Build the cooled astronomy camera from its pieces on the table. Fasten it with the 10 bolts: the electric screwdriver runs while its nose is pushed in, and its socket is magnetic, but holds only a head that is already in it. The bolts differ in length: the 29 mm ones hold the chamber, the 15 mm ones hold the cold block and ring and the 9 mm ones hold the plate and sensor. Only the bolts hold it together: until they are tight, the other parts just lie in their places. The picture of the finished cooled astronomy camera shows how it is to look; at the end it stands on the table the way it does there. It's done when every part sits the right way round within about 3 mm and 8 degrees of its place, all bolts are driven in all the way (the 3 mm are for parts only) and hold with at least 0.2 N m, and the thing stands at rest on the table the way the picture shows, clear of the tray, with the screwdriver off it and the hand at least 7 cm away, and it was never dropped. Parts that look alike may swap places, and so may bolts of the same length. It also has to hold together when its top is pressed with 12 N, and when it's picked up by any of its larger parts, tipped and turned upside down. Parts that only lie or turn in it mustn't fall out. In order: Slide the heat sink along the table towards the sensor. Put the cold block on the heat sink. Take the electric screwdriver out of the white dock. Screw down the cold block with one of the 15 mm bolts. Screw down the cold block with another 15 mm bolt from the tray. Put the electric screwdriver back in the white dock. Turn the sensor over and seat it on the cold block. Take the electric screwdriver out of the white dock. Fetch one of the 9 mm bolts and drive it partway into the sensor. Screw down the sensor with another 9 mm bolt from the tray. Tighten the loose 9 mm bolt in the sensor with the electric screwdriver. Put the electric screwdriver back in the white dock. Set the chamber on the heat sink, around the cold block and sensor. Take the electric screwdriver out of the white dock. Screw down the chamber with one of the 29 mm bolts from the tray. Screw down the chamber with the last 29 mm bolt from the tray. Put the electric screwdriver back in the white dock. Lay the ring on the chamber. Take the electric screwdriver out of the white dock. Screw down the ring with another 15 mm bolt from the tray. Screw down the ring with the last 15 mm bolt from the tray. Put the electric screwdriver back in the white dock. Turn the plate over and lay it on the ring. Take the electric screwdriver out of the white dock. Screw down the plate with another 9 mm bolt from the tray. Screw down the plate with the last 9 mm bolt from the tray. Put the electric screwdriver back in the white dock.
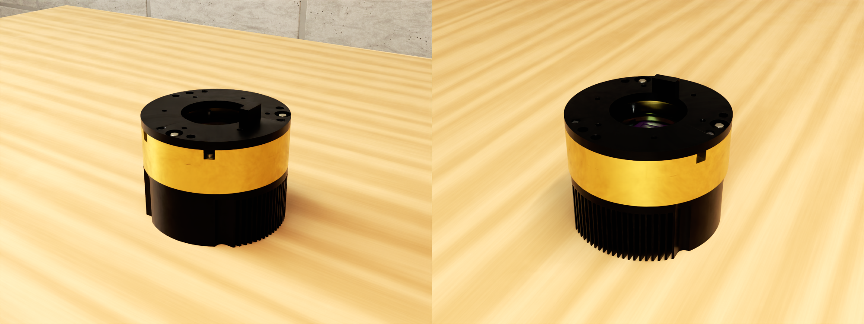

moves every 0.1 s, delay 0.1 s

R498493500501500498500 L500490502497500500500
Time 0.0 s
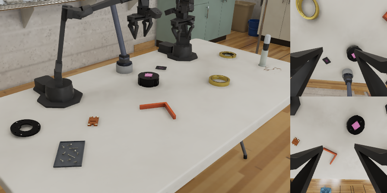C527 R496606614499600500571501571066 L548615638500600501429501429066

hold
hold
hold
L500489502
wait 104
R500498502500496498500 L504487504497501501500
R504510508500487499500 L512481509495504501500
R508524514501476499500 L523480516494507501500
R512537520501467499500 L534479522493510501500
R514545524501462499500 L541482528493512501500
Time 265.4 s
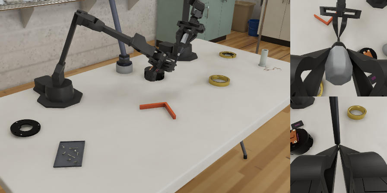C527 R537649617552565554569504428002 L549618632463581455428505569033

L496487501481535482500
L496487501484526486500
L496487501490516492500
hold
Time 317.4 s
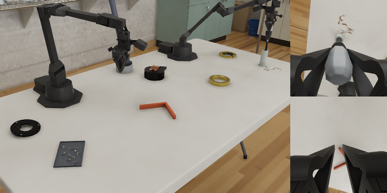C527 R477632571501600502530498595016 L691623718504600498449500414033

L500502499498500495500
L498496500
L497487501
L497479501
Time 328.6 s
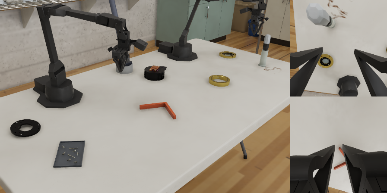C527 R477632571501600502530498595016 L670626717502600497442499419066

L461493445498514496500
L459493445498515496500
L455495447498516496500
L450496450497517496500
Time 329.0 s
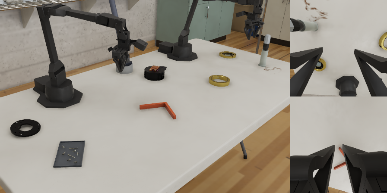C527 R477632571501600502530498595016 L658629699501600497430499429066

L445498453497517496500
L440499455497517496500
L438501458497517497500
L437502461497517497500
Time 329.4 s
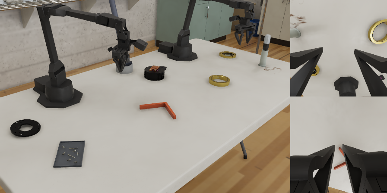C527 R477632571501600502530498595016 L642633684501600497418499443066

L435502465496517497500
L432501468496517497500
L429500474496517497500
L427500479496517498500
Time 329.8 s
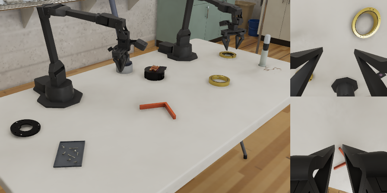C527 R477632571501600502530498595016 L622638673501600496409499458066

L427500484496518498500
L427499487496518498500
L427500492496518499500
L428500497496519499500
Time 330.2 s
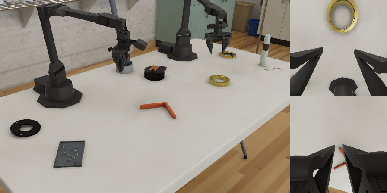C527 R477632571501600502530498595016 L600642668500600496403499476066

L428503503496519499500
L427506508496519499500
L429507512496518500500
L433508516496518500500
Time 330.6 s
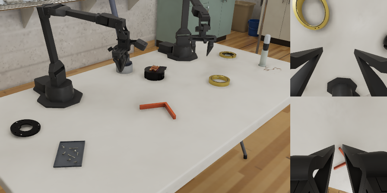C527 R477632571501600502530498595016 L577646668499600496400499496066

L436507521496518500500
L436508526496519500500
L436509530497520500500
L437510534497521501500
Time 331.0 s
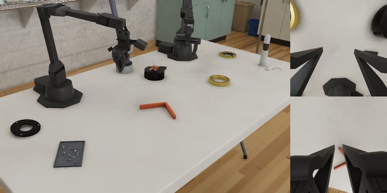C527 R477632571501600502530498595016 L557652675499600496401499516066

L440511538497521501500
L444513543497521501500
L450512545497520501500
L458510545497519502500
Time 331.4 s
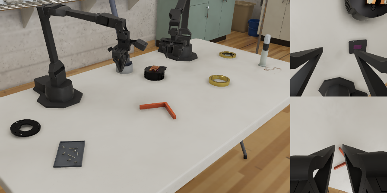C527 R477632571501600502530498595016 L539658687498600497407499537066

L469506538497516502500
L479503528497512502500
L487500517
L492498509497504502500
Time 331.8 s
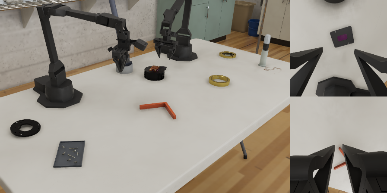C527 R477632571501600502530498595016 L530662698497600497415499552066

hold
hold
L498494499
hold
hold
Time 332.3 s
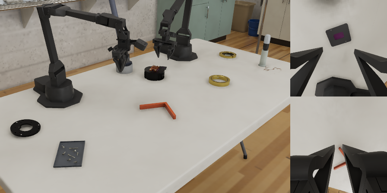C527 R477632571501600502530498595016 L529662700497600497416499554066

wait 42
L497494498498506501500
L495496497499517500500
L492496495499530499500
L489497493498539499500
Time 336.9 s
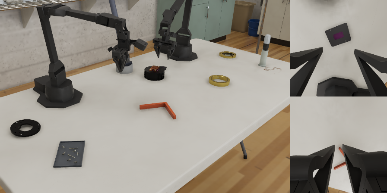C527 R477632571501600502530498595016 L529662700497600497419499559066

L486498492498546499500
L484497491498552499500
L483498490498555499500
L483500489498553499500
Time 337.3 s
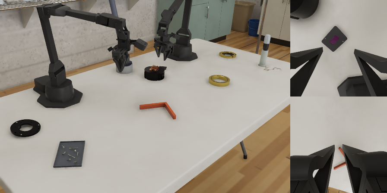C527 R477632571501600502530498595016 L526662699498600498456501590066

L485505491498546499500
L489510494499534500500
L493513496499523500500
L495512496499513501500
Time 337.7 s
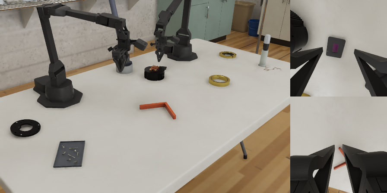C527 R477632571501600502530498595016 L522664697498600498508502600066

L497510498
hold
hold
hold
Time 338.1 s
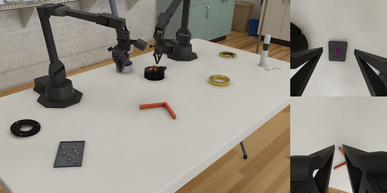C527 R477632571501600502530498595016 L521667696497600498519503598066

hold
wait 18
L499503500
L499509499
L499514500500500500500
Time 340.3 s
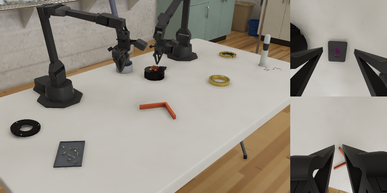C527 R477632571501600502530498595016 L521668696497600498519503598066

L499516500
L500513500
hold
hold
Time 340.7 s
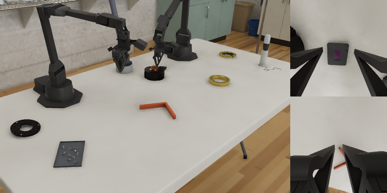C527 R477632571501600502530498595016 L521672696498600498519502598066

hold
hold
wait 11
L498500498
L498500496
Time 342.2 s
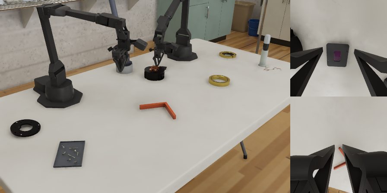C527 R477632571501600502530498595016 L521673696498600498519502598066

L498500495
hold
L497498495
hold
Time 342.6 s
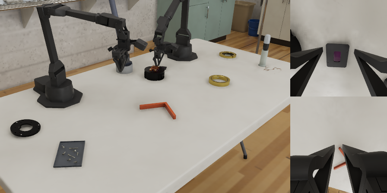C527 R477632571501600502530498595016 L521674696498600499519501598066

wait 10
L497499497
L498502499
L498506500
L499508501
L499509501
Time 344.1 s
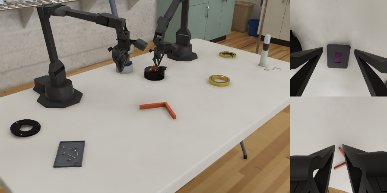C527 R477631571501600502530498595016 L521675696498600498519502598066

hold
hold
hold
hold
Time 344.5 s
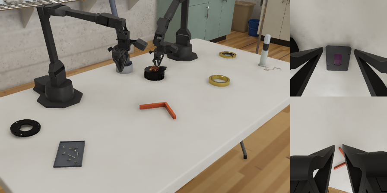C527 R477631571501600502530498595016 L521676696498600498519502598066

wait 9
L499500500499500500460
L499500500499500500460
L499500500500500500460
L499500500500500500460
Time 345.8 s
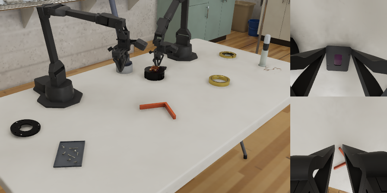C527 R477631571501600502530498595016 L521676696498600498519503598051

L499500500500500500490
L499500500500500500490
L499500500500500500490
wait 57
R501497504502500498540 L499496499499500501500
R504504515509500499540 L497483497498499502500
R507511530519501499538 L495469494498497503500
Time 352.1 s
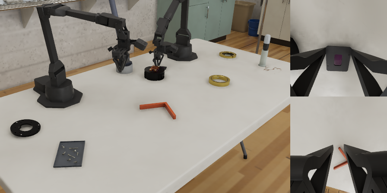C527 R477631571501600503530497595027 L521676696498600498519502598050

R510516545529503499500 L491455491498494505500
R514515555536505498500 L487444487498488508500
R520510562541508496500 L482437484501481511500
R527504563543511495500 L479430482503474514500
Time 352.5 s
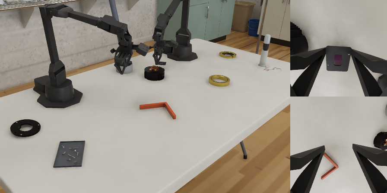C527 R480636585503595532532469589060 L519667695495600499512501599050

R532497558544515494500 L476425482506470517500
R535490549544517494500 L475421482507469519500
R538484538542519494500 L475419484509470520500
R540481527540521494500 L474422484510471521500
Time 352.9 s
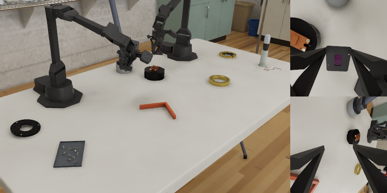C527 R489635603515569571540431560060 L512648690480598505480491598050

R543478516539524494500 L472433482512471522500
R545476505538527495500 L469446476515470524500
R547476493537530495500 L467459466517467528500
R546478483536532496500 L468472453520462531500
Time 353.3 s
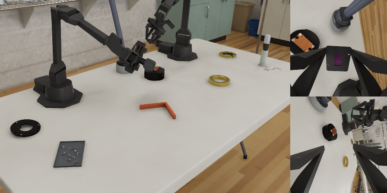C527 R501629609537534586545412515060 L504630685456590509454470583050

R543482474532532497500 L473478438522456535500
R537487470528529498500 L480482427523452536500
R528492472521523499500 L491483420523452535500
R519496477514517499500 L501485419522454533500
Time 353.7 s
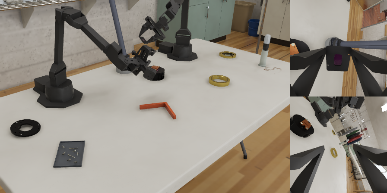C527 R514624603564505576541413471060 L495625668426567501441434545050

R511498485 L512487420521457532500
L521489422520459530500
L529492423520461530500
L535493424519464531500
